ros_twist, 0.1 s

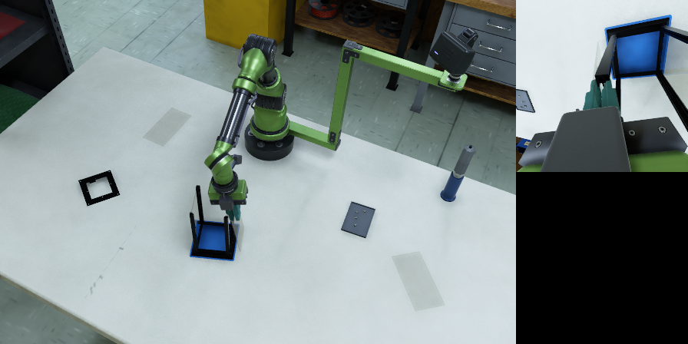R 409 95 140, -6 14 -99, 36 -92 -16, 6. Camera 1149 536 1326, -58 -29 -76, -46 89 1

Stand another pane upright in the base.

twist: {linear: {x: -0.005, y: 0.004, z: 0.205}, angular: {x: -0.21, y: -0.08, z: 0.00}}
gripper: {position: 0.000}
